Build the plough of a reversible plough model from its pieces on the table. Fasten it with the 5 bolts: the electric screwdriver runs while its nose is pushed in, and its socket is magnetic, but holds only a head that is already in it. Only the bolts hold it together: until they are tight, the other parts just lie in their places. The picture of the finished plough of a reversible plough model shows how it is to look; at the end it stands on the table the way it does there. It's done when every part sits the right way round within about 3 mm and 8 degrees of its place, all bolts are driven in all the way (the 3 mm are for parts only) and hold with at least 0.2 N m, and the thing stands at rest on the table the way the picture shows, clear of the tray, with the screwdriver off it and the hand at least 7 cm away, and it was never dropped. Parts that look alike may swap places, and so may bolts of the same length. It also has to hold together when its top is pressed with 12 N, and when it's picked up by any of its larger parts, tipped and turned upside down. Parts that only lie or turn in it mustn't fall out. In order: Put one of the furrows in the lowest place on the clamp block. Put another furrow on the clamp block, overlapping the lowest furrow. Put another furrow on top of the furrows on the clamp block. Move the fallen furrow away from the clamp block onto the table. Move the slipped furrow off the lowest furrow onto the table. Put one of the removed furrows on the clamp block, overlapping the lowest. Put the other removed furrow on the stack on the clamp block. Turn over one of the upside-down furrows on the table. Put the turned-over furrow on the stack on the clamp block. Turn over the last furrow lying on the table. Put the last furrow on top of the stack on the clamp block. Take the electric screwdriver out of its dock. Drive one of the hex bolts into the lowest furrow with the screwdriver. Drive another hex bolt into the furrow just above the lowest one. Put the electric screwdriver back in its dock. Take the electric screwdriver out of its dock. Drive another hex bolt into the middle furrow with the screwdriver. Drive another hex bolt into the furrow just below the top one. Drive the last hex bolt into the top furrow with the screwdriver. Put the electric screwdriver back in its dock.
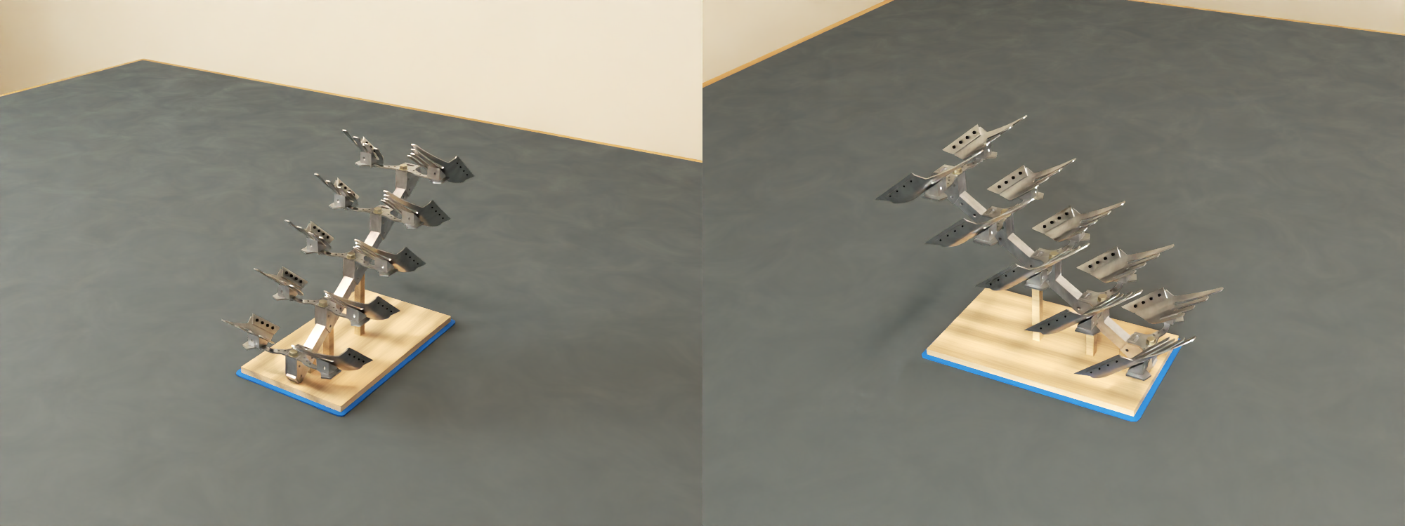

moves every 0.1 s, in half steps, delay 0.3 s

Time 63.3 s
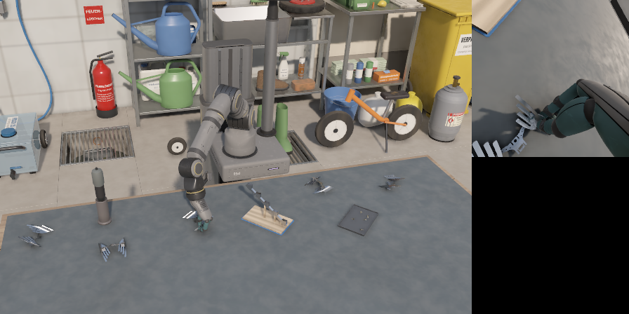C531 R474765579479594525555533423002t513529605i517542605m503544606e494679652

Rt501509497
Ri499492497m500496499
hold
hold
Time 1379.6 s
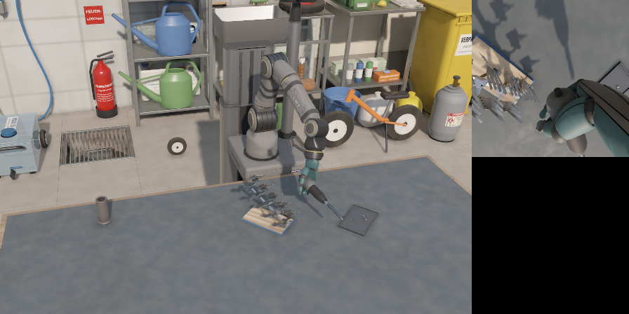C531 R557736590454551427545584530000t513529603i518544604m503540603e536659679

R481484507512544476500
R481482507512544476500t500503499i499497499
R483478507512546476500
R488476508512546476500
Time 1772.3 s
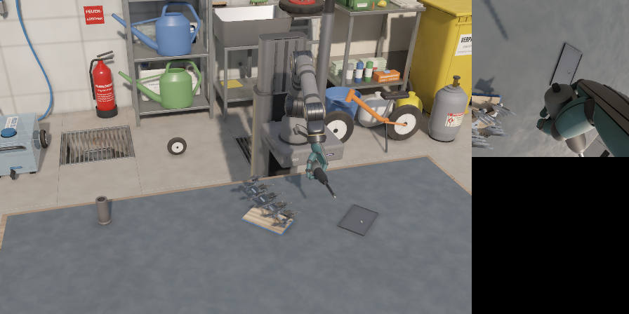C531 R565728599452566443581559501000t514531603i518546604m504540602e564663700

R485492500505538467500
R484488500505538467500
R485486498505538467500t500504499m500500501
R485482498508538469500
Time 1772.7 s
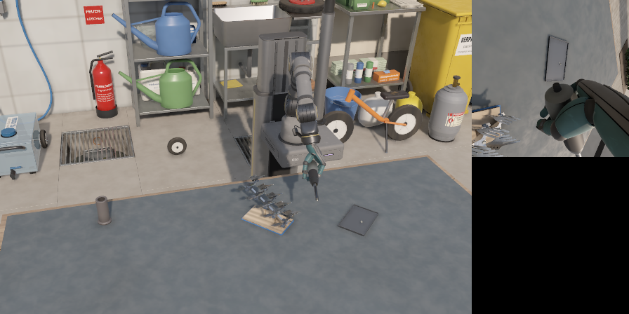C531 R563729599454577455588544485000t514530604i518546604m504540602e562664699

R487480497508538469500
R487476497507538467500m500499499
R487474497507536467500t499504499
R485472498507536467500
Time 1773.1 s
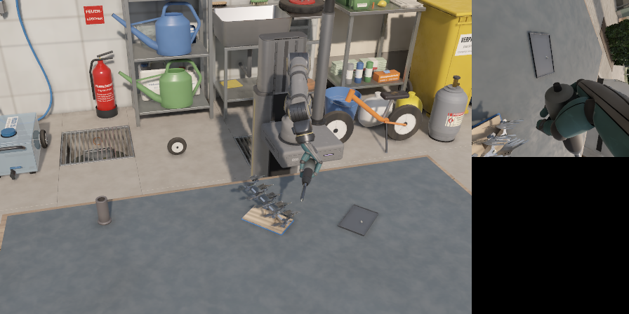C531 R560727600460586467590529467001t514530604i518546604m504541603e561664698

R485468498507536467500
R487464497507536467500
R487462497507536467500
R486460495509536466500
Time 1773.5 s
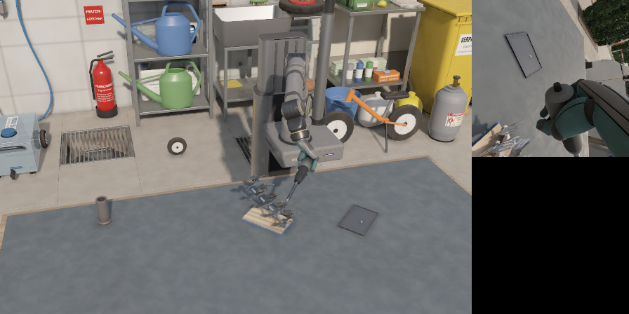C531 R559724600470593479585515450001t514530604i518546604m504541603e559665698

R484458496509536464500
R484456496509536464500
R484454494509536464500
R484452494509536464500
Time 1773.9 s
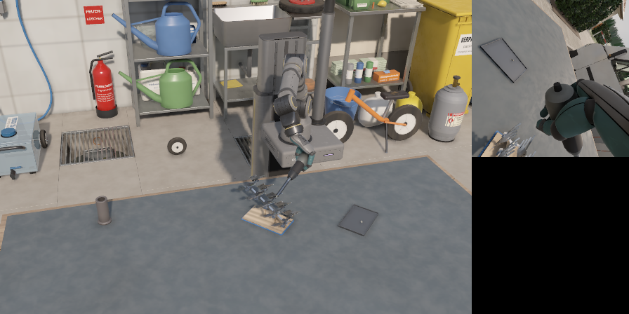C531 R557719600485598488575503434001t514530604i518546604m504541603e558665698

R484452494511534464500
R482450495511534464500t498504499
R480450495511532464500
R480450495508532462500
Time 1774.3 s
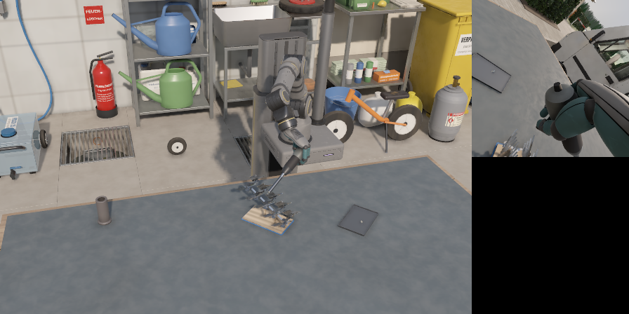C531 R555712599503600494560494420001t514530604i518546604m504541603e556666697

R480450495508532462500
R478448496508532462500
R476448494511532464500
R475448492510530462500t500504499
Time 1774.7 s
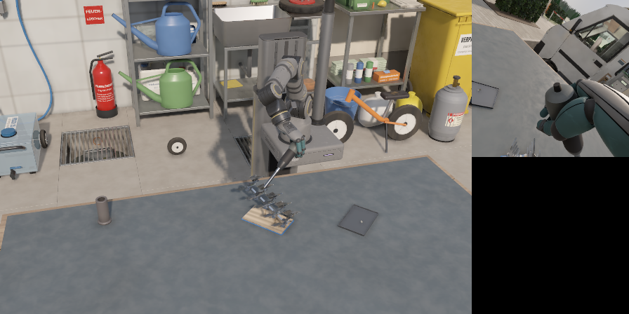C531 R553705598522598498543489410001t513530604i518546604m504541603e554667696

R473450493510530462500
R474452495510528462500
R474452495510528462500
R472456495510528460500
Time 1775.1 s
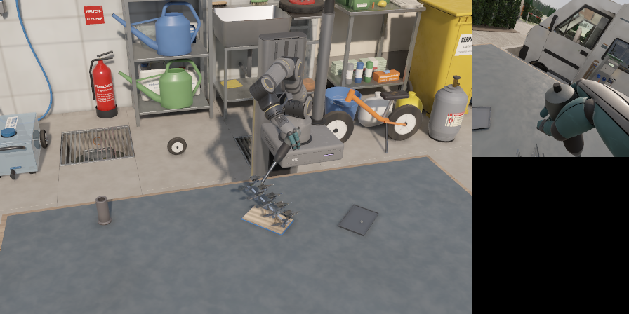C531 R550696597541591498524487404001t513530604i518546604m504540603e551668696

R470458496512528459500
R468460496511528458500
R466462497511526458500
R466466497509526458500
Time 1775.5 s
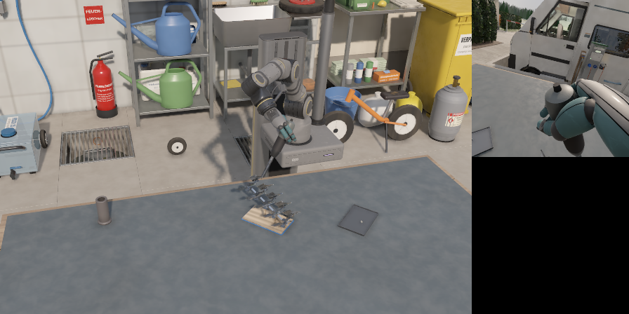C531 R547689596559580495506489401001t513530604i518546604m504540603e549669695

R464468498509524458500
R465470499509524458500
R463476502509522458500
R463482502510522460500
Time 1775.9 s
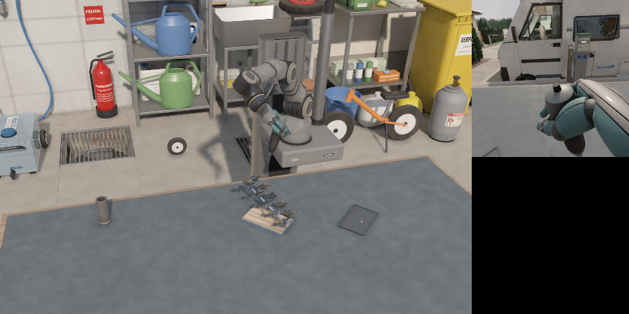C531 R542682596575565489489496401001t512530604i518546604m504540603e546671695

R466492503508520462500
R469510502508516469500t501504499
R477526500506512476500
R485542500
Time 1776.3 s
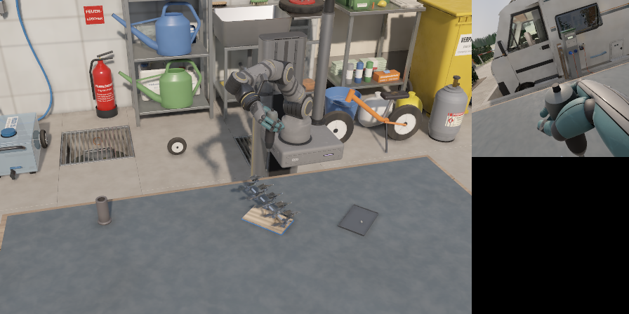C531 R537678595587547482477505403000t512530604i518546604m504540603e543671696

R491546498502504493500
R496540499
R500528500t502503499
R500516500
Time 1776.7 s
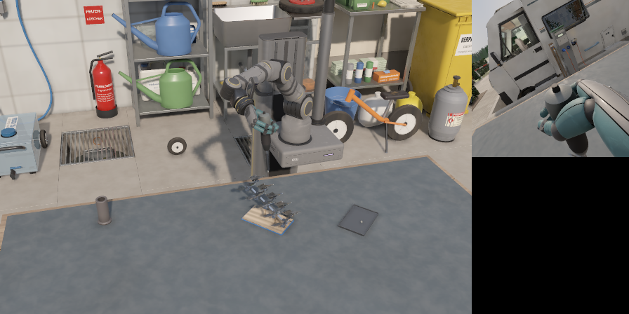C531 R533680595591534476471513405000t512531604i518546604m504540603e542671697

hold
Rm500502501
hold
Rm500501501
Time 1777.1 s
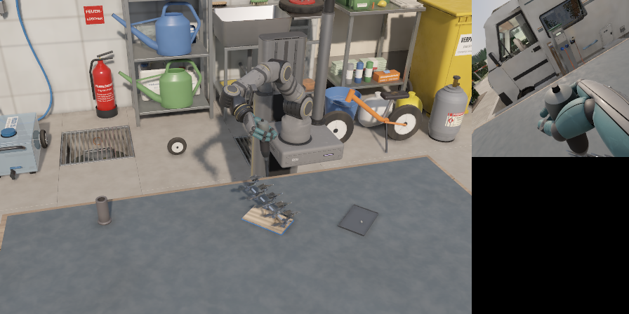C531 R533686595591533476470514405000t512531603i518546604m504540603e541671697

hold
hold
hold
hold
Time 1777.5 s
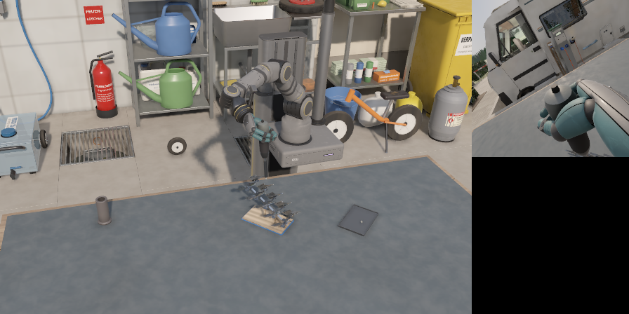C531 R533686595591533476470514405000t513531603i518546604m504542603e541671697

hold
hold
hold
hold
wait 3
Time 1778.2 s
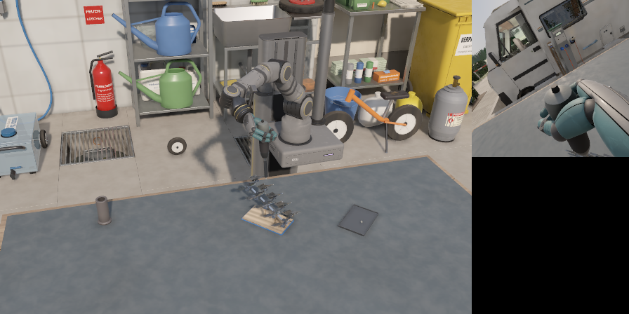C531 R533686595591533476470514405000t513531603i518546604m504542604e541671697

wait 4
Ri500496498
hold
hold
hold
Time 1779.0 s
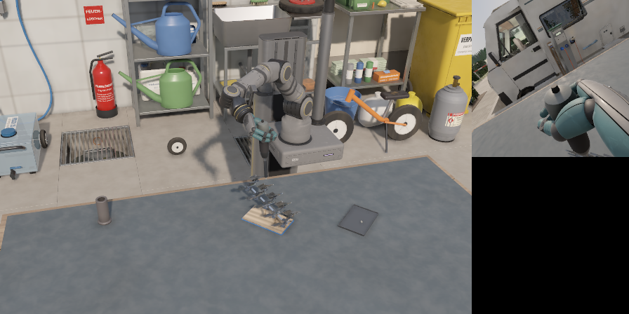C531 R533686595591533476470514405000t513531603i518546604m504542604e541671697

Ri499498500
hold
hold
hold
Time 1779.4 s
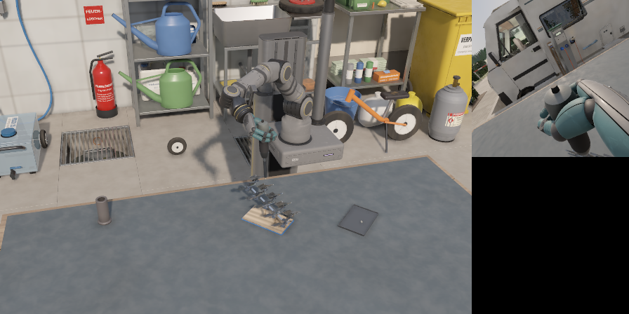C531 R533686595591533476470514405000t513531603i518544603m504542604e541671697

hold
hold
hold
hold
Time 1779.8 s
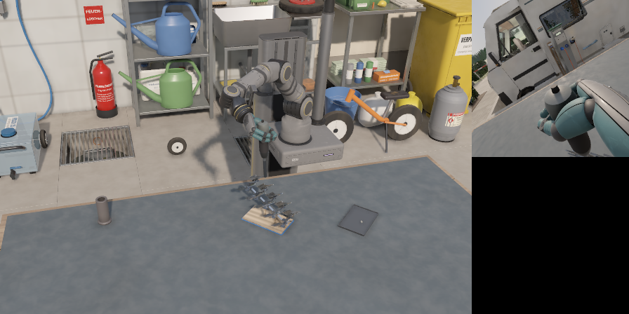C531 R533686595591533476470514405000t513531603i517545604m504542604e541671697

hold
hold
hold
Rt500503500
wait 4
Rt502504499
hold
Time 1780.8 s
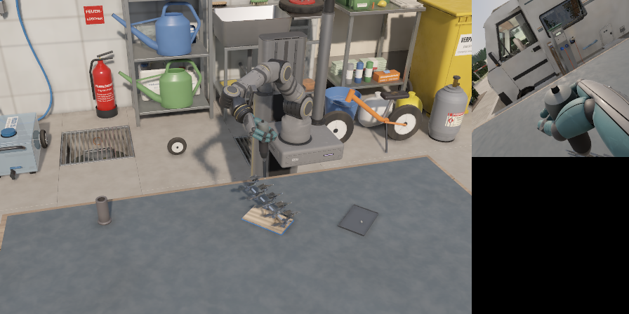C531 R533686595591533476470514405001t512530604i517545604m504542604e541671697

hold
hold
Rt501503499
hold
hold
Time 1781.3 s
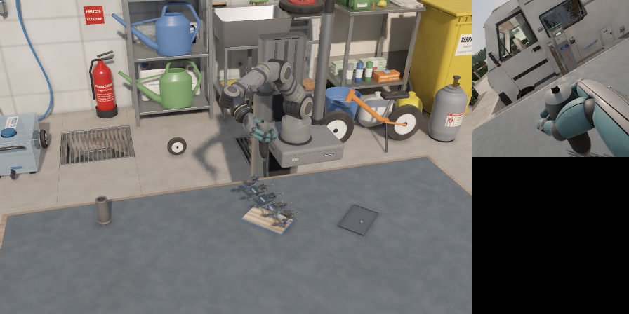C531 R533686595591533476470514405000t513531603i517545604m504542604e541671697

hold
hold
hold
hold
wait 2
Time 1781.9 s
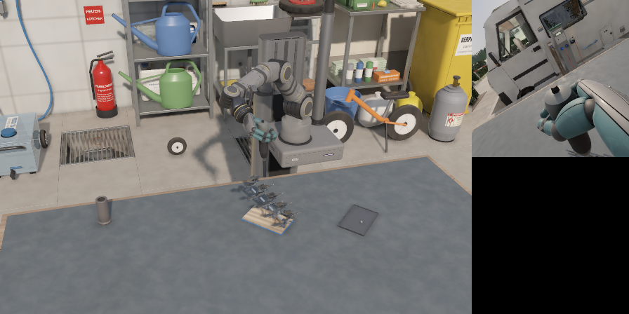C531 R533686595591533476470514405000t513531603i517545604m504542604e541671697

hold
hold
hold
Rt500503500
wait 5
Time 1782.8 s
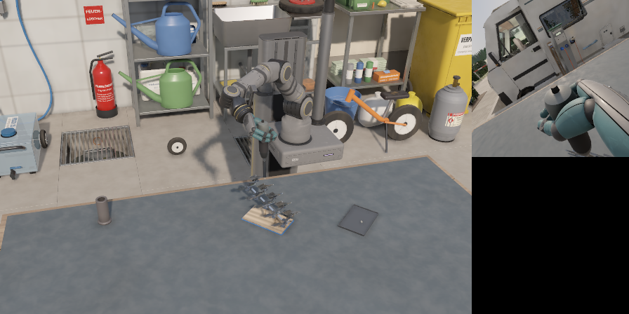C531 R533686595591533476470514405001t512530604i517545604m504542604e541671697

hold
Rt502504499
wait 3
Rt501503499
hold
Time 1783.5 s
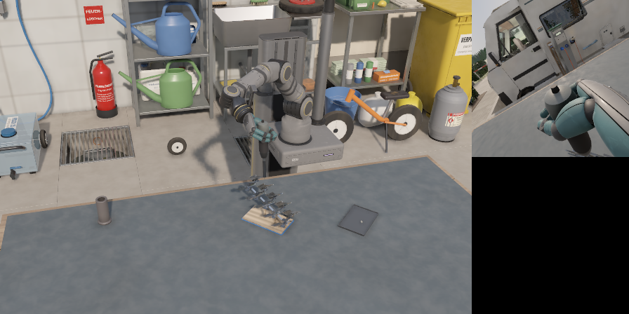C531 R533686595591533476470514405000t512531604i517545604m504542604e541671697

hold
hold
hold
hold
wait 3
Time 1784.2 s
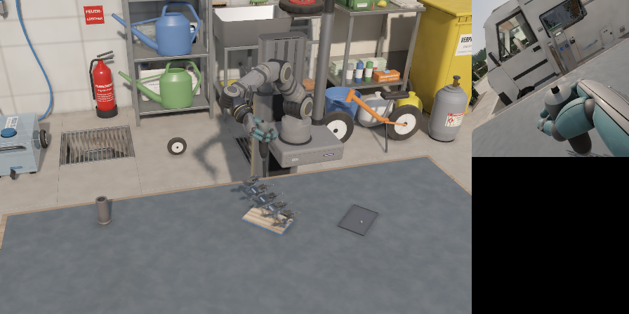C531 R533686595591533476470514405000t513531603i517545604m504542604e541671697

hold
hold
hold
hold
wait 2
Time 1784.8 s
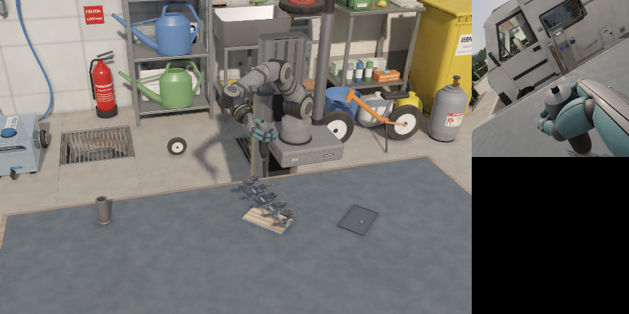C531 R533686595591533476470514405000t513531603i517545604m504542604e541671697

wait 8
Rt500503500
hold
hold
Rt501504499
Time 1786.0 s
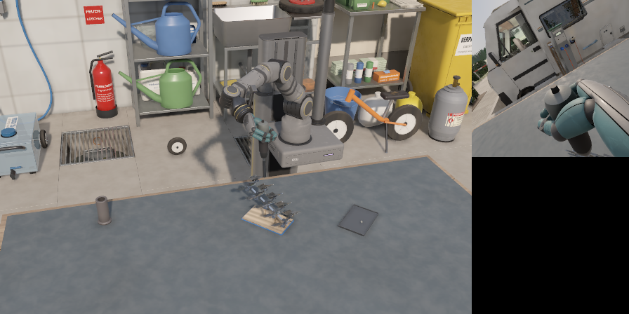C531 R533686595591533476470514405000t513531603i517545604m504542604e541671697

hold
hold
hold
Rt501503499
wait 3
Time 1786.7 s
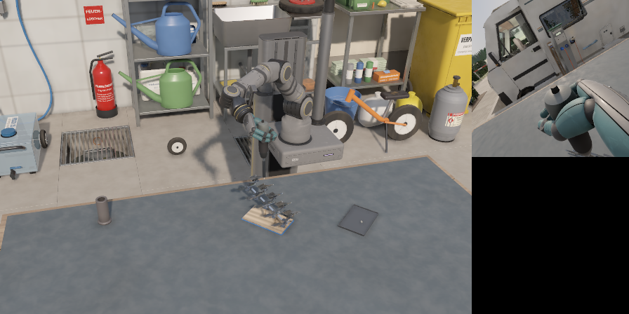C531 R533686595591533476470514405000t512531603i517545604m504542604e541671697

hold
hold
hold
hold
hold
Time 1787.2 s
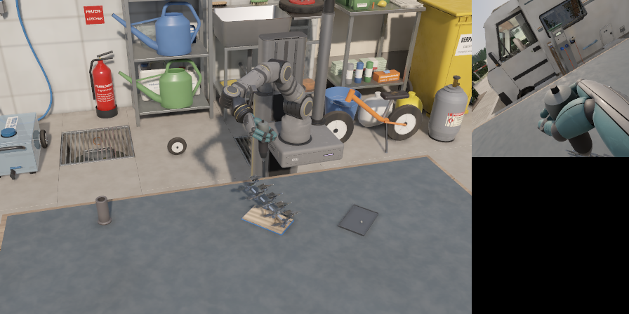C531 R533686595591533476470514405000t512531603i517545604m504542604e541671697

hold
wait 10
Rt502503500
hold
hold
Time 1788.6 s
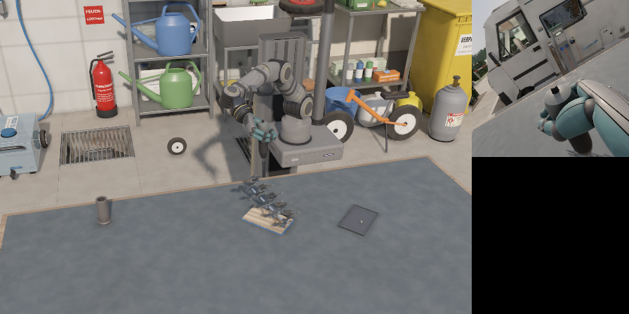C531 R533686595591533476470514405000t512531603i517545604m504542604e541671697

hold
Rt501504499
hold
hold
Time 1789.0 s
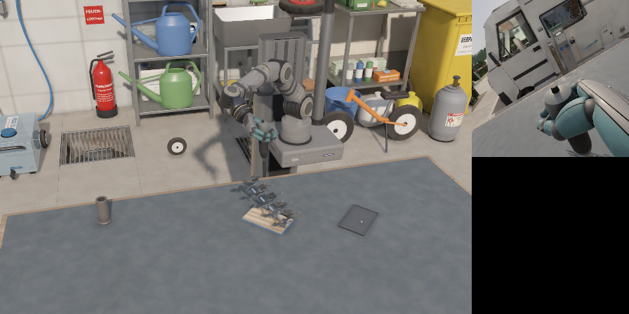C531 R533686595591533476470514405001t513530604i517545604m504542604e541671697

hold
hold
hold
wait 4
Rt500503499
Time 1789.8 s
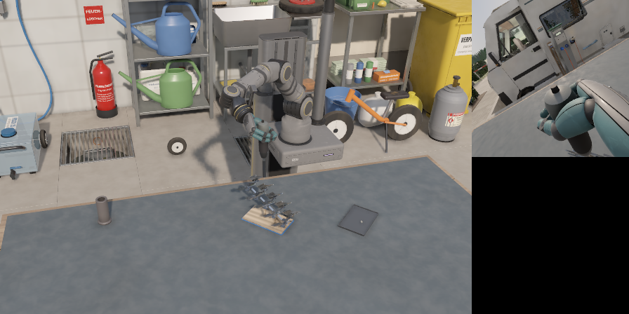C531 R533686595591533476470514405000t513531604i517545604m504542604e541671697

hold
hold
hold
hold
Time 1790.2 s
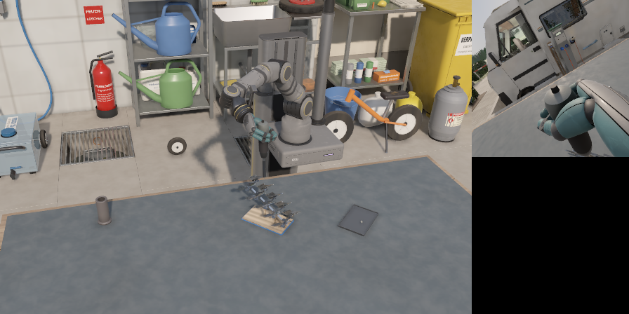C531 R533686595591533476470514405000t513531603i517545604m504542604e541671697

hold
hold
hold
hold
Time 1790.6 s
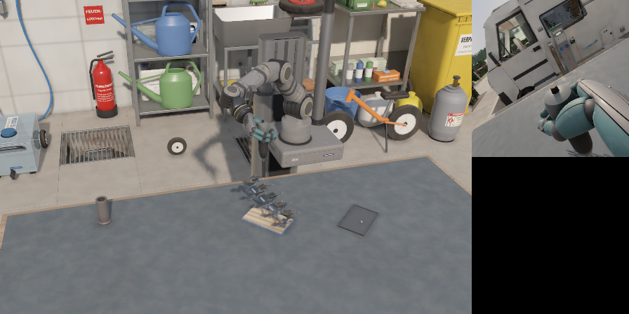C531 R533686595591533476470514405000t512531603i517545604m504542604e541671697

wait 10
Rt502503499
hold
hold
Rt501502500
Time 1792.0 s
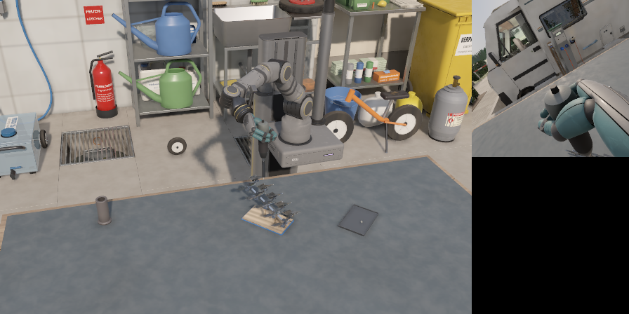C531 R533686595591533476470514405000t512531603i517545604m504542604e541671697

hold
hold
hold
hold
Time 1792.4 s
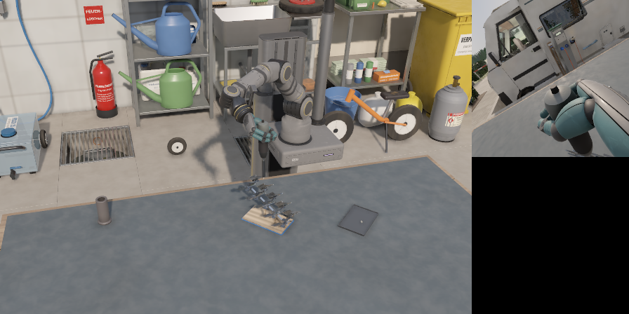C531 R533686595591533476470514405000t513531603i517545604m504542604e541671697

hold
hold
hold
hold
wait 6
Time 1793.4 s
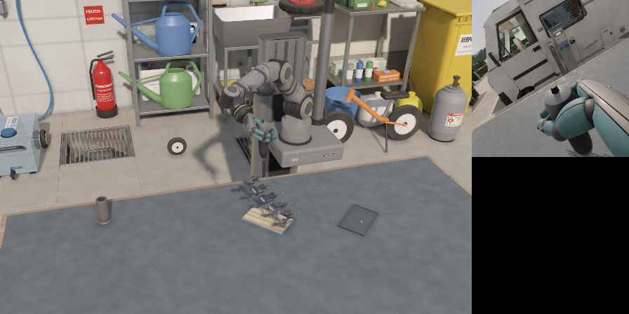C531 R533686595591533476470514405000t513530603i517545604m504542604e541671697

hold
hold
hold
hold
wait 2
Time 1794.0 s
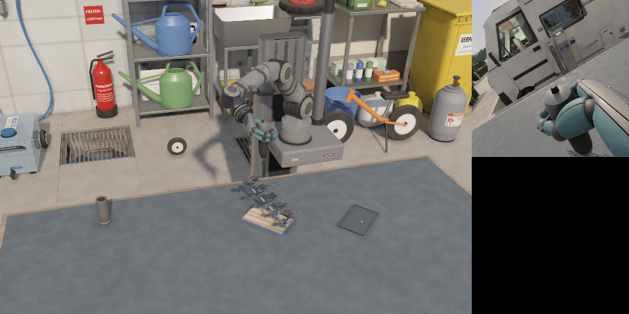C531 R533686595591533476470514405000t513530603i517545604m504542604e541671697

hold
hold
Rt500504499
hold
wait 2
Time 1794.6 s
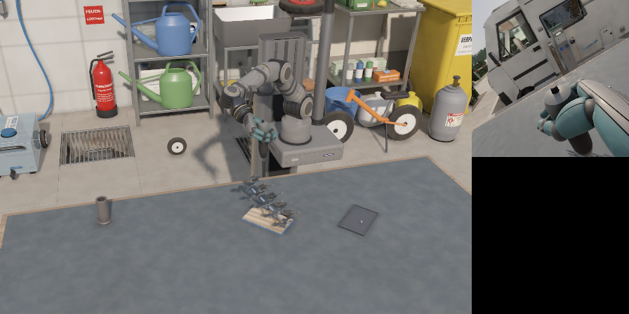C531 R533686595591533476470514405000t513530603i517545604m504542604e541671697

hold
hold
hold
hold
hold
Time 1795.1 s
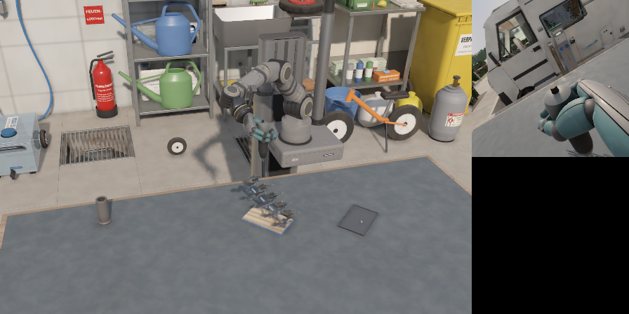C531 R533686595591533476470514405000t512531603i517545604m504542604e541671697

hold
Rt502503500
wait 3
Rt501504499
hold
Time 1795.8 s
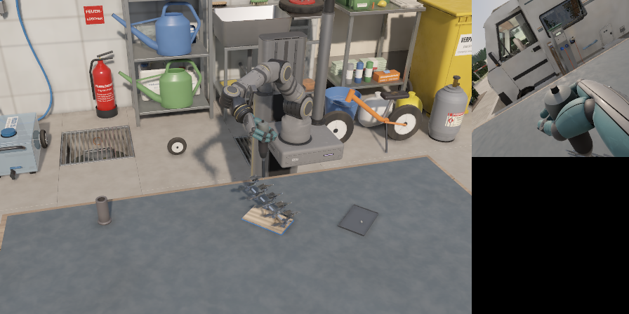C531 R533686595591533476470514405000t512530604i517545604m504542604e541671697

hold
hold
hold
hold
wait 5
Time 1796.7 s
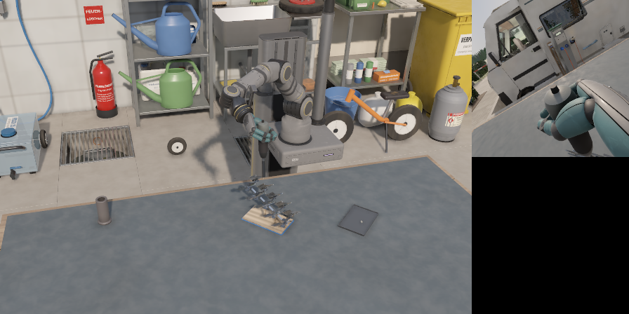C531 R533686595591533476470514405000t513531604i517545604m504542604e541671697

hold
hold
hold
Rt500503499
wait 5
